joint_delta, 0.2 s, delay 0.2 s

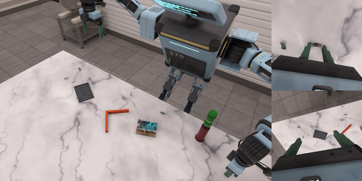R joints 31 117 19 105 122 -99 22, 391 -452 341, 0 0 -100, 0 100 0, 110. L joints 128 65 -117 92 -88 69 100, 513 444 12, 0 0 -100, 96 -27 0, 37. Torso joints 351. Base. Camera 990 261 798, -58 -40 -71, -58 81 1

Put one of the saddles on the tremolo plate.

L500501500502499500501463
